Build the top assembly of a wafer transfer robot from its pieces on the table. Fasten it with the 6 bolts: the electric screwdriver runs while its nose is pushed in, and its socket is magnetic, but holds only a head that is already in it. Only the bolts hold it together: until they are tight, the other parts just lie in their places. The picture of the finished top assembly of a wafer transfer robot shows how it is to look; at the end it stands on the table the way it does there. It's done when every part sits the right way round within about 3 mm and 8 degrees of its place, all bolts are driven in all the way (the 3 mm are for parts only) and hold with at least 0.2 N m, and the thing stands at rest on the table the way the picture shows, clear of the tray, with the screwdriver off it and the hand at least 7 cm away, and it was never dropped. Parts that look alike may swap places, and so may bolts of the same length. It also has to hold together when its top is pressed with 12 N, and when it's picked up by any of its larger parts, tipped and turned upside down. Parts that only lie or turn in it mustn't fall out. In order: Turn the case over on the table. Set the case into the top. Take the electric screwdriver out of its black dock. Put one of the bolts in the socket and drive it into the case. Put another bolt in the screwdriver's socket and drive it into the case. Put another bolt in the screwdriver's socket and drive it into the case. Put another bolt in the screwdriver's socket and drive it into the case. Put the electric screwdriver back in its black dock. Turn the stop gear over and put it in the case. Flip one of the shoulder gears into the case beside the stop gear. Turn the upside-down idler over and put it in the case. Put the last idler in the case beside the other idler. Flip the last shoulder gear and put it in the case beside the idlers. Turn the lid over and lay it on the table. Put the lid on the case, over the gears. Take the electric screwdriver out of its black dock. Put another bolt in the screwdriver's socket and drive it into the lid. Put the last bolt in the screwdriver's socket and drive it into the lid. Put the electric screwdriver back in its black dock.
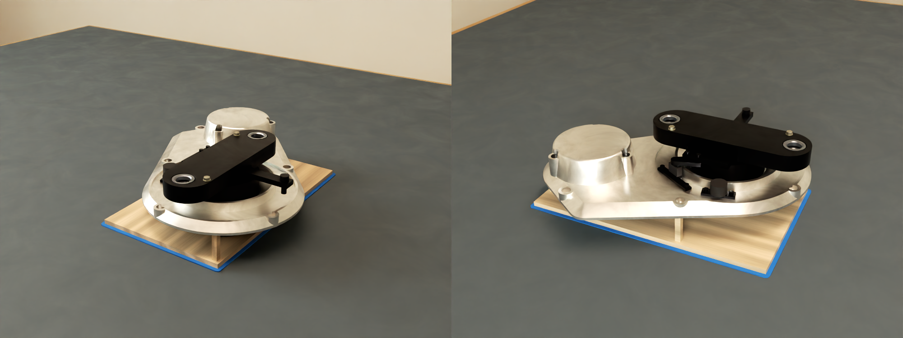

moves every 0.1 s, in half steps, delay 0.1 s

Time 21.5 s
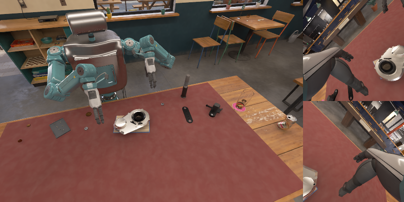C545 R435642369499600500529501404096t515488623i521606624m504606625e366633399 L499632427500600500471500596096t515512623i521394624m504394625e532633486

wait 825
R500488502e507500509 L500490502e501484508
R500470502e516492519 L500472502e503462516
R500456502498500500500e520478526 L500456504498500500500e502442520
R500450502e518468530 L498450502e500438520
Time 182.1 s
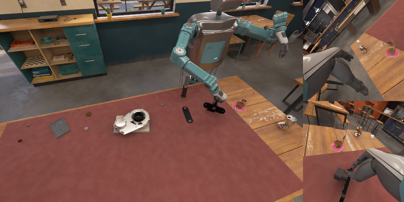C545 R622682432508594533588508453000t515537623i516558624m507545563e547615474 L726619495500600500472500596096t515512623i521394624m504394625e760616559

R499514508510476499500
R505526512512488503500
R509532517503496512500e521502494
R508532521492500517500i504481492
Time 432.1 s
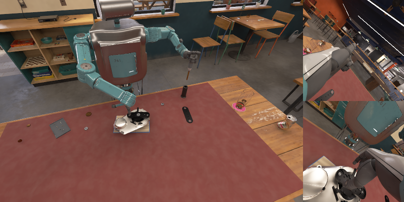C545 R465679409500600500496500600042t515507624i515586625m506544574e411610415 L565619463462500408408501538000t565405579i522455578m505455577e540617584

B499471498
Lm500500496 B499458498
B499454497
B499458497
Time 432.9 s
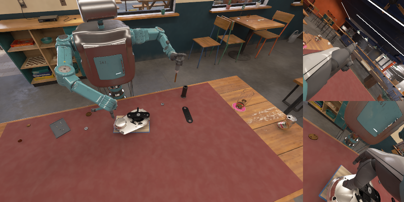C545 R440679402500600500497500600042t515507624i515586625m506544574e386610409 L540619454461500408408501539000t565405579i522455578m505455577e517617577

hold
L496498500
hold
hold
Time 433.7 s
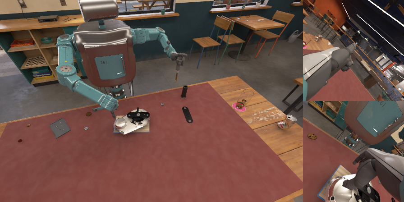C545 R441679402500600500497500600042t515507624i515586625m506544574e387610409 L542619455461500408408501539000t565405579i522455578m505455577e517617577

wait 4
Lm500500497
hold
Li501501495m500500495
hold
hold
Lm500500495
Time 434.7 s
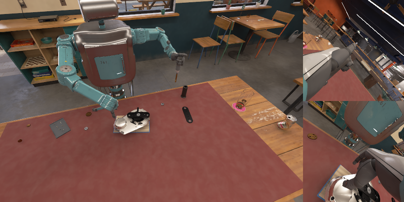C545 R441679402500600500497500600042t515507624i515586625m506544574e387610409 L542619455461500408408501539000t565405579i522455578m505456577e517617577

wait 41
Rt500499500i500502500
Rt500494501i500508501
Rt500487500i500512500
Rt500483499i500513499
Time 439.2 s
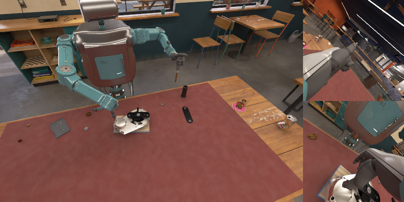C545 R441679402500600500497500600049t515504625i515591626m506544574e387610409 L542619455461499408408501539000t565405579i522455578m505456577e517617577

Rt500486498i500512498
hold
hold
hold
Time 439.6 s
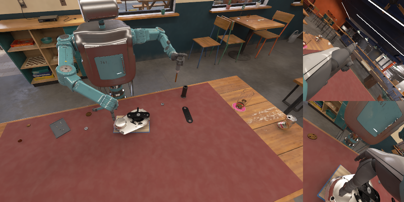C545 R441679402500600500497500600072t515488623i515605624m506544574e387610409 L542619455461499408408501539000t565405579i522455578m505456577e517617577

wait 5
Rt500504501i500492501
Rt500509502i500486502
Rt500512501i500484497
Rt500513500i500487492
Rt500511496i500488485
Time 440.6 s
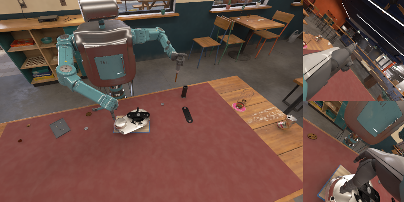C545 R441679402500600500497500600057t515496625i515592625m506544574e387610409 L542619455461499408408501539000t565405579i522455578m505456577e517617577

Rt500510490i500494489
Rt501512483i500497492
Rt501509491i500500501
Rt500503502i501494496m500500499
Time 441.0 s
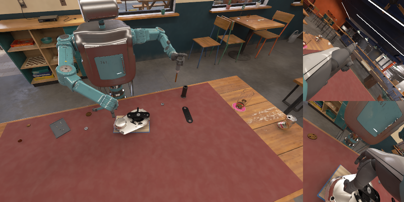C545 R441679402500600500497500600036t516511616i515580611m506544574e387610409 L542619455461499408408501539000t565405579i522455578m505456577e517617577

Rt500506504i502490495m500500497
Rt500509501i502488493
Rt499497497i499504500m500499500
Rt500496493m500500503
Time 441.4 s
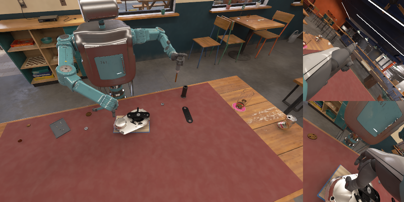C545 R441679402500600500497500600024t516519615i517571606m506544572e387610409 L542619455461499408408501539000t565405579i522455578m505456577e517617577

Rt500495494i499508502
hold
Rt500500498
hold
Rt500500499
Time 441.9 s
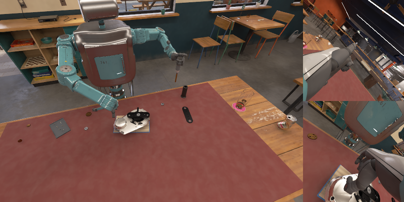C545 R441679402500600500497500600031t516515608i516578608m506544575e387610409 L542619455461499408408501539000t565405579i522455578m505456577e517617577

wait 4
Rt500505499i500495500
Rt501510499i501489500
Rt501512499i501488500
Rt501510500i501488500
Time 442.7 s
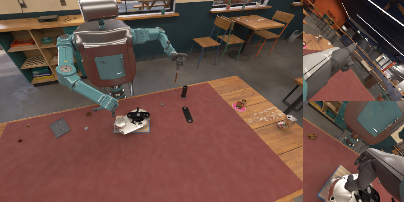C545 R441679402500600500497500600021t516522606i517571608m506544575e387610409 L542619455461499408408501539000t565405579i522455578m505456577e517617577

Rt501506500i501495500
Ri501495500
Rt500504500
Rt499496499i500496499m500500499
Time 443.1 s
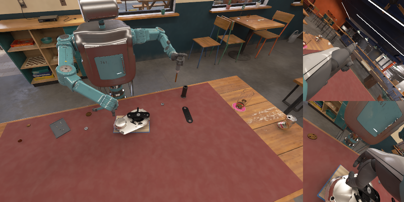C545 R441679402500600500497500600009t518530606i518563608m506544575e387610409 L542619455461499408408501539000t565405579i522455578m505456577e517617577

Rt500501498i501493497m500500497
Rt501505497i502490496
Rt501508497i502491496m500500497
Rt501506498i501496498m500500497
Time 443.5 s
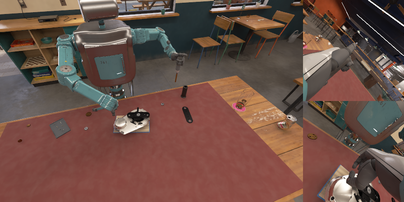C545 R441679402500600500497500600001t518533604i520554605m506544572e387610409 L542619455461499408408501539000t565405579i522455578m505456577e517617577

Rt500499502i498508503m500500502
Rm500499503
Ri498508504
Rm500500502
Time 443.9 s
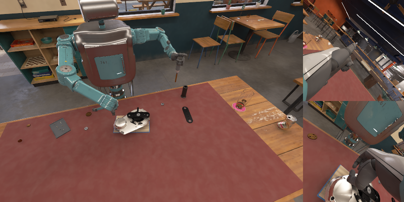C545 R441679402500600500497500600002t518534605i518559607m506543573e387610409 L542619455461499408408501539000t565405579i522455578m505456577e517617577

Rt500499501
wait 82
R494498499
R480490500500504500500
R458486498502508502500
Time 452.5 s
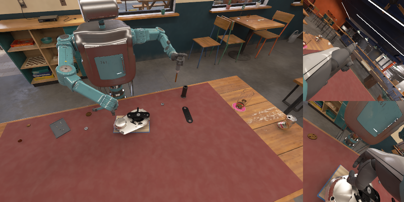C545 R441679402500600500497500600004t518533606i518561608m506543574e387610409 L542620455461499408408501539000t565405579i522455578m505456577e517617577

R432488496504514504500
R414494495505520506500e409488484
R404504494505522506500
R398512495505522506500
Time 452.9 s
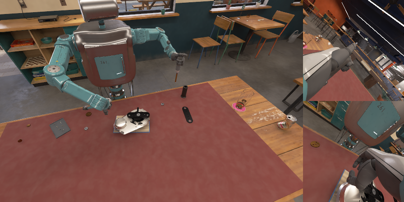C545 R428676401497600502507499600004t518533606i518561608m506543574e372608405 L542619455461499408408501539000t565405579i522455578m505456577e517617577

R398514497505524506500e403498504 Lm500500495
R398514499505524506500
R398516499505524506500
R396518499505522506500e416500521
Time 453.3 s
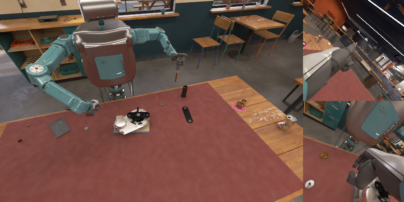C545 R406679401493600506524496597004t518533606i518561608m506543574e351607406 L542619455461499408408501539000t565405579i522455578m505456576e517617577

R398516497505522506500
R400516498505524508500
R400520498505524508500
R400522496505524506500e441500529
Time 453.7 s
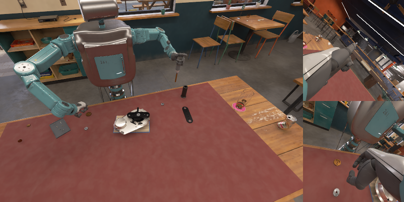C545 R384683401490599511540494591004t518533606i518561608m506543574e333608411 L542619455461499408408501539000t565405579i522455578m505456576e517617577

R400522494505522506500
R400522494505522506500
R400526496505524508500
R404528496505524508500
